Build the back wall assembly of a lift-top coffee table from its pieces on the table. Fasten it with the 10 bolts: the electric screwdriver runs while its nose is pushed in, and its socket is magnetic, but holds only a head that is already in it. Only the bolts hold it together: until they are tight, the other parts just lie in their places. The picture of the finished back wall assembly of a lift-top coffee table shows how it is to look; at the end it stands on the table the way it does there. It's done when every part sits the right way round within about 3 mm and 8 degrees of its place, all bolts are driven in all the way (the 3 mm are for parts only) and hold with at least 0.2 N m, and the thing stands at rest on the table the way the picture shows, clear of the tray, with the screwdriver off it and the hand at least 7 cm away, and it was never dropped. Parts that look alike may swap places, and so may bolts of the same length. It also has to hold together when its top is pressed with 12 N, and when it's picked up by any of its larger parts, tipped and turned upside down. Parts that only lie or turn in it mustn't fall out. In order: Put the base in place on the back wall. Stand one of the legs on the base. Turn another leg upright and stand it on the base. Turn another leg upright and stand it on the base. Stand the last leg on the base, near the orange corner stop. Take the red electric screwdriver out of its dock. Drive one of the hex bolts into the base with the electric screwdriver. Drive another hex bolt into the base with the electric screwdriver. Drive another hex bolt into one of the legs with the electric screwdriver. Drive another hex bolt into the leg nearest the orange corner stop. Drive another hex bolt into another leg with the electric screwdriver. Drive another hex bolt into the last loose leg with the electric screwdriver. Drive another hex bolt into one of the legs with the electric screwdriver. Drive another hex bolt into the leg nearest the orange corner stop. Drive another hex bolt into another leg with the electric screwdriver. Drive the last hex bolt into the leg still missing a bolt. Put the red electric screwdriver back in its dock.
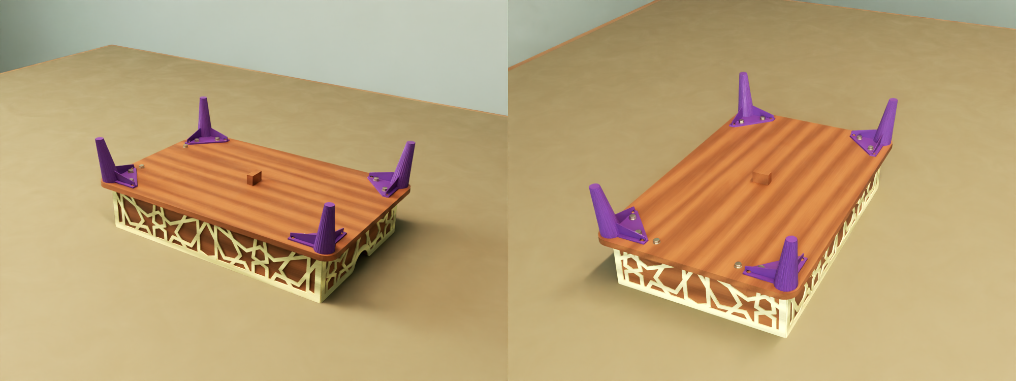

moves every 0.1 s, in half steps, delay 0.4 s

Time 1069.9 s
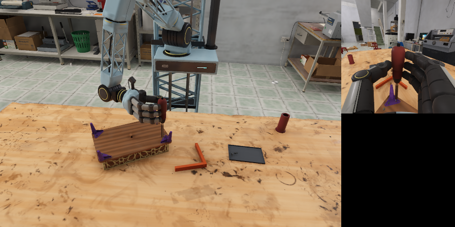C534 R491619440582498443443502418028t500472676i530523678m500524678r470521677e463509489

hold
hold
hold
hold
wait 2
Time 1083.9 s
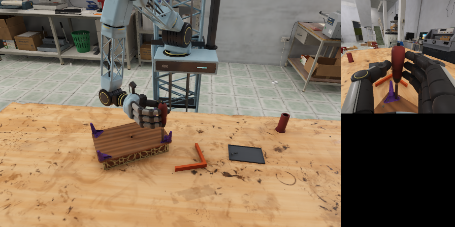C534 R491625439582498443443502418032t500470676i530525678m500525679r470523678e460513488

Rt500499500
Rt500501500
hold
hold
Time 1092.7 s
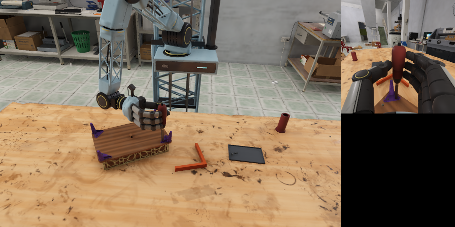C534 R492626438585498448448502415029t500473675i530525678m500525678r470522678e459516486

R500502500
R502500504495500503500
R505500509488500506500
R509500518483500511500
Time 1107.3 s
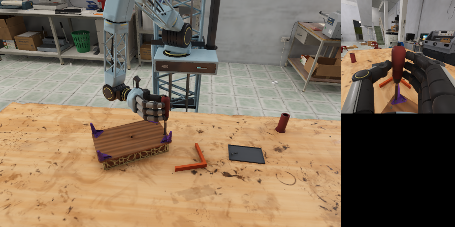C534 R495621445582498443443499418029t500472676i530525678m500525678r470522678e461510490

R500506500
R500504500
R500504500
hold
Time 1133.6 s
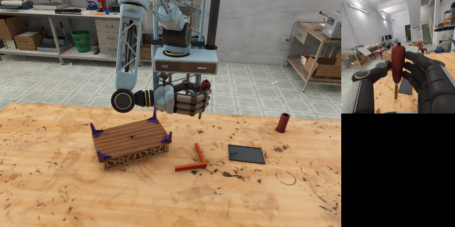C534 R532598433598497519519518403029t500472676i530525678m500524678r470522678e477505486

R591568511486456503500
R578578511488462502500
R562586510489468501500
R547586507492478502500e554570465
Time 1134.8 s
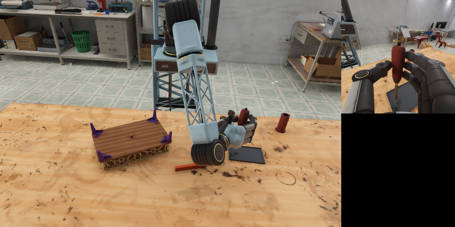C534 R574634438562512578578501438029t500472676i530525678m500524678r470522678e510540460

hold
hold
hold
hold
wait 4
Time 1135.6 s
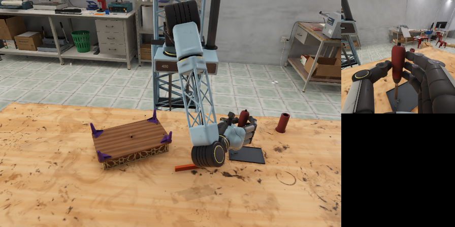C534 R574635439562512578578501438029t500472676i530524678m500524678r470522678e511541460

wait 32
Rr500491497
Ri500486496
hold
hold
hold
hold
hold
hold
hold
hold
hold
hold
hold
hold
hold
hold
hold
hold
hold
hold
hold
hold
hold
hold
hold
hold
hold
hold
hold
Ri500486495
hold
hold
Rt500523492
hold
hold
hold
hold
hold
hold
hold
hold
hold
hold
hold
R501504502
R501508502
R502514504
R504516503
R504516503
R501510502
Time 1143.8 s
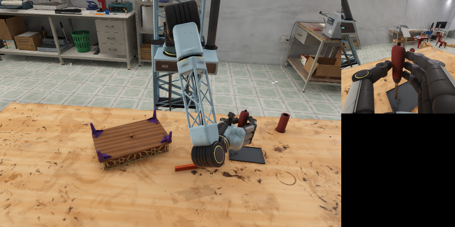C534 R574636439562512578578501438029t500472676i530524678m500524678r470522678e511541460

R498506501
R499504498
hold
R500500496
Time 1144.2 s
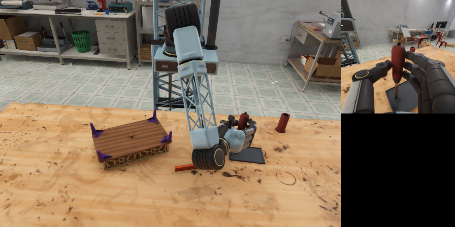C534 R575639439562512578578501438029t500472676i530524678m500524678r470522678e511543459

R501498493
R500498491
R503500492
R503500492
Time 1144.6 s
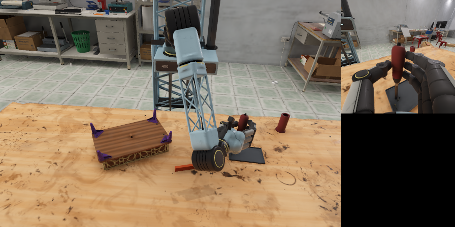C534 R575640439562512578578501438029t500472676i530524678m500524678r470522678e511544459

R503498492
R502498490
R503498492
R504500491
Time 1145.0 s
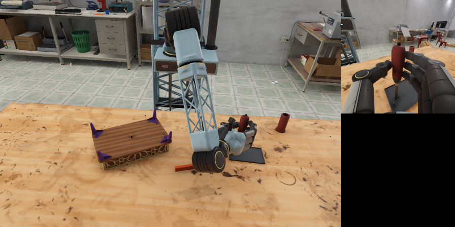C534 R575640437562512578578501438029t500472676i530524678m500524678r470522678e511545459

R505498493
R505498493
R505498493
R506498495
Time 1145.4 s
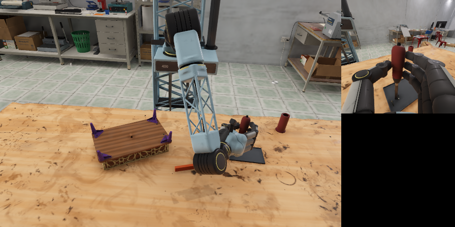C534 R576640435562512578578501438029t500472676i530524678m500524678r470522678e511547458

R506498495
hold
hold
hold
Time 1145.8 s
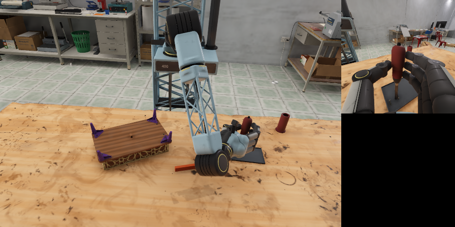C534 R577640434562512578578501438029t500472676i530524678m500524678r470522678e512548458

Rm500488496
hold
R498498501
hold
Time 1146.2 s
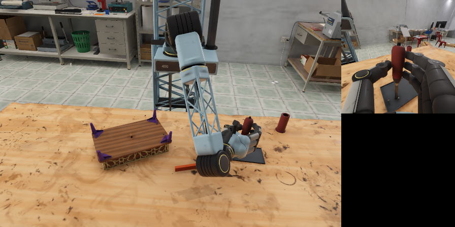C534 R577640433562512578578501438029t500472676i530524678m500524678r470522678e512549458

hold
hold
hold
hold
hold
hold
hold
hold
hold
hold
hold
hold
hold
hold
hold
hold
hold
hold
hold
hold
hold
hold
hold
hold
hold
hold
hold
hold
hold
Rt500523491
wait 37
R501500497
R501498493
R503498492
R506498495
hold
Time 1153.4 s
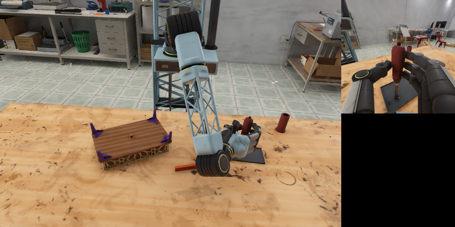C534 R577640433562512578578501438029t500472676i530524678m500524678r470522678e512549458

hold
hold
R497498499
Re505498502
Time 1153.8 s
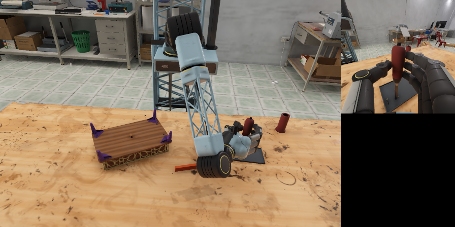C534 R578639432562512578578501438029t500472676i530524678m500524678r470522678e513550457

hold
hold
R501498502
hold
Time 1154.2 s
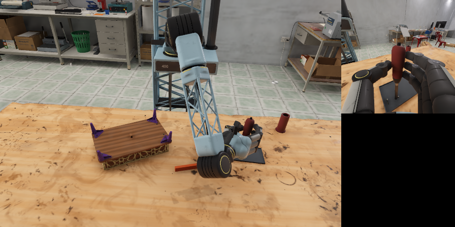C534 R578639432562512578578501438029t500472676i530524678m500524678r470522678e513550457

hold
hold
hold
hold
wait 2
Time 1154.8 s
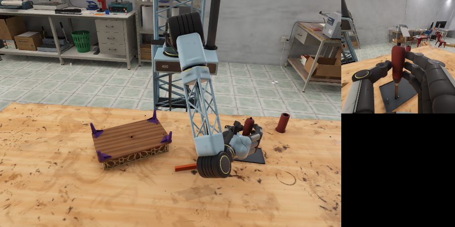C534 R578639432562512578578501438029t500472676i530524678m500524678r470522678e514550457

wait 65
R502500499
R506500499
R508500498
R506498499
hold
hold
R497498499
hold
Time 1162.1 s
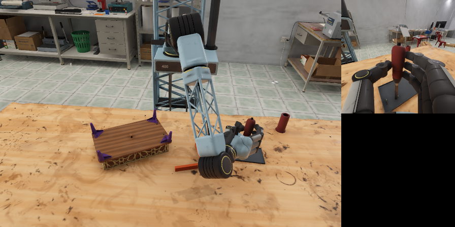C534 R579640431562512578578501438029t500472676i530524678m500524678r470522678e514550457

hold
hold
hold
hold
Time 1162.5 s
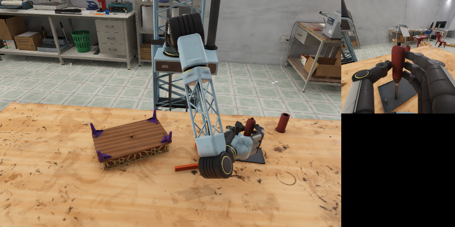C534 R579640431562512578578501438029t500472676i530524678m500524678r470522678e514550457

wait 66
R500496500
R500490500
R500486500
R498484501
R500486500500502500500
R503488496504504503500
R509492491508512507500
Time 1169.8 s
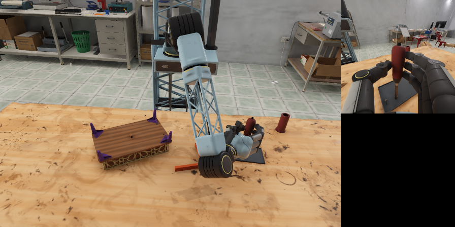C534 R579638431562512578578501438029t500472676i530524678m500524678r470522678e514550457

R515494481512522514500
R519496472517534520500t500522492
R523496463523542526500
R522504457528548528500e495464512
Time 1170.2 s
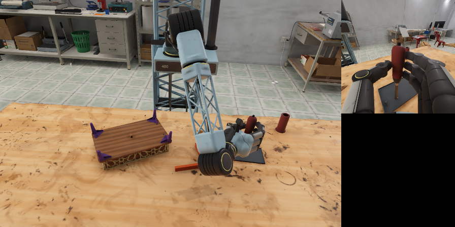C534 R580636431563512577577503436029t500472676i530524678m500524678r470522678e514548458

R520508451529552530500
R515514451528554533500
R512516451528556533500
R508518451528556533500
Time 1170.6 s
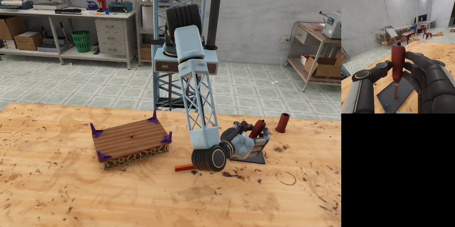C534 R584636424578513561558523422029t500472676i530524678m500524678r470522678e512544459

R501522450528554533500
R493526452529554534500e521446527
R490528455529554534500
R488530459529554534500
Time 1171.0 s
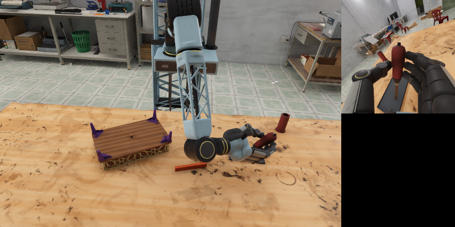C534 R588639413592522533519549415029t500472676i530524678m500524678r470522678e512535462

R481532460529554534500
R477532465528554533500
R474532468528552533500e547456530
R474530475525548530500
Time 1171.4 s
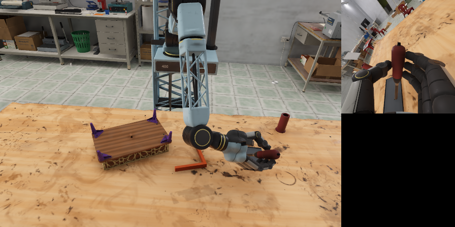C534 R587645403592539505476565428029t500472676i530524678m500524678r470522678e515526467

R476526481521540527500
R481522490516530521500
R487514493509518513500
R495510498505510506500
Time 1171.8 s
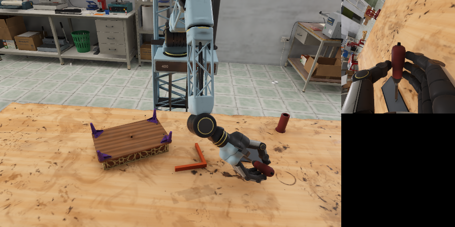C534 R582652395579560484440568458029t500472676i530524678m500524678r470522678e522517472

hold
hold
hold
hold
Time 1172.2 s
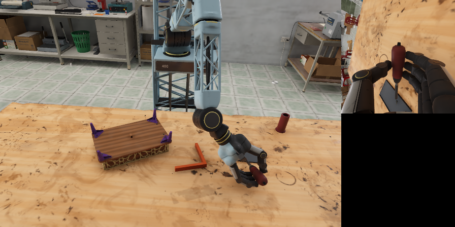C534 R579657393568570477426563477029t500472676i530524678m500524678r470522678e528514475

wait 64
R498500501
R498500505
R498502510
R500504518
R499508521
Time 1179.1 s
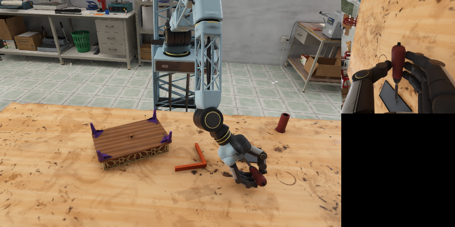C534 R579657393567571477426563478029t500472676i530524678m500524678r470522678e529514475

R499508519
R499506516
R499504512
R500502509i500485495
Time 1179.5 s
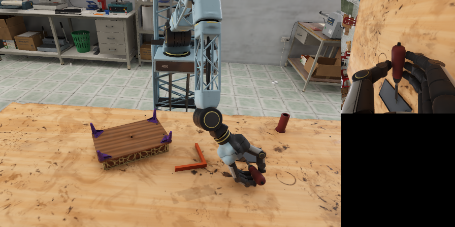C534 R579658395567571477426563478029t500472676i530524678m500524678r470522678e528513476

R500502509
R500500509
R500500509
R498500510
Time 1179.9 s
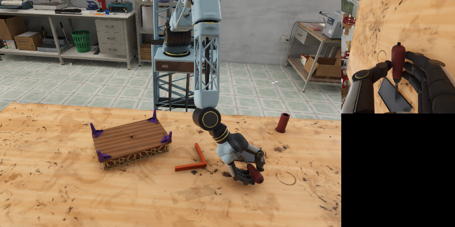C534 R578660398567571476426563478029t500472676i530524678m500524678r470522678e528513476

R499500516e507494505
R498498522
R499498528
R498500530
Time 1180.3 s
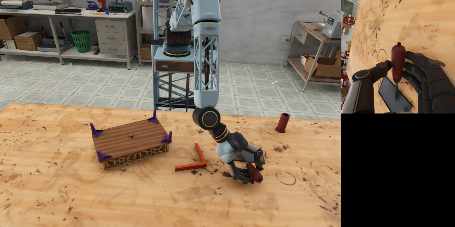C534 R578661400567571477426563478029t500472676i530524678m500524678r470522678e527513476

R499500532
R498500530
R498498526
R496498518
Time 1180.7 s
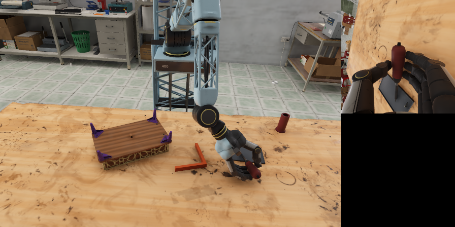C534 R578661404567571476426563478029t500472676i530524678m500524678r470522678e528511477

R499498512
hold
R499498503
hold
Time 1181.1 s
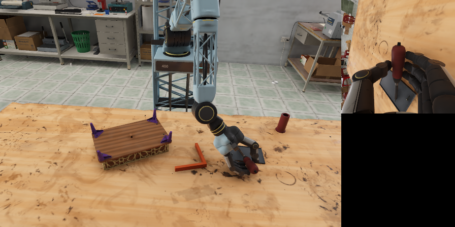C534 R578661410567571476426563478029t500472676i530524678m500524678r470522678e527509479

hold
hold
hold
hold
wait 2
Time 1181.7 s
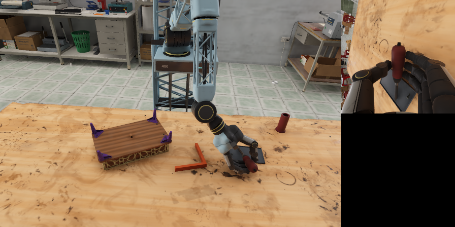C534 R578661411567571477426563478029t500472676i530524678m500524678r470522678e527508479

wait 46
R499498503
R501500506
R499500507
R499498507
R499498507
hold
R500500504
hold
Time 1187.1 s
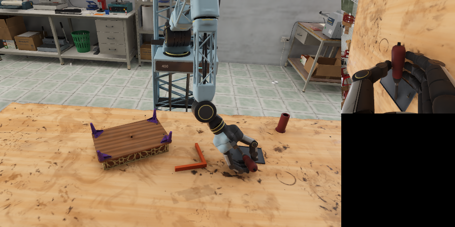C534 R578661412567571477426563478029t500472676i530524678m500524678r470522678e527508479

hold
R499498503
hold
R500494500
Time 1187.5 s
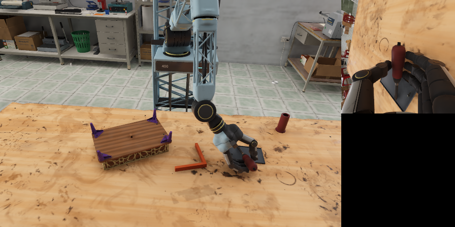C534 R578661413567571477426563478029t500472676i530524678m500524678r470522678e527508479

R500488496
R499478494
R499470494
R500470496
R501476497
R499486498
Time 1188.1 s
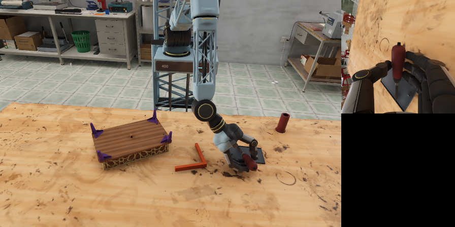C534 R578660413567571477426563478029t500472676i530524678m500524678r470522678e527507480

hold
hold
hold
hold
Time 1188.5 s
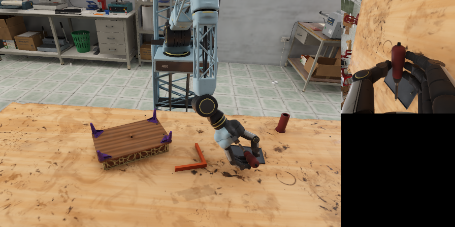C534 R578655412567571477426563478029t500472676i530524678m500524678r470522678e526504482

hold
hold
hold
hold
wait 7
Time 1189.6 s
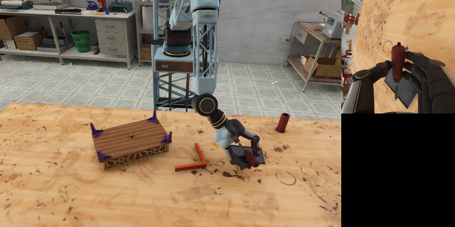C534 R578654412567571477426563478029t500472676i530524678m500524678r470522678e526503483

hold
hold
hold
hold
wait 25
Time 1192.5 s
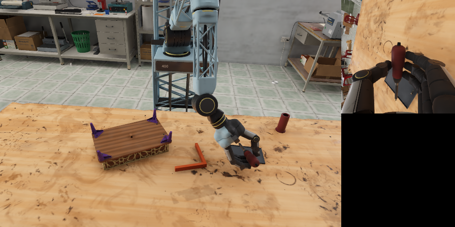C534 R578654412567571477426563478029t500472676i530524678m500524678r470522678e526503483

hold
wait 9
R497490499
R492480497
R476468497497496499500
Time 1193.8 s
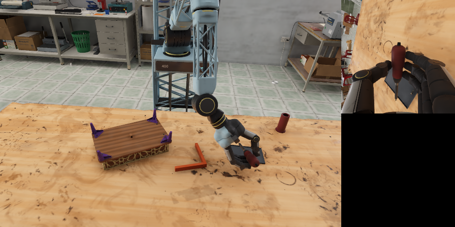C534 R578654412567571477426563478029t500472676i530524678m500524678r470522678e526503483

R454460499493492499500e480478517
R430454505489488497500
R415452515487486493500
R406452522485484492500
R401456527482484491500
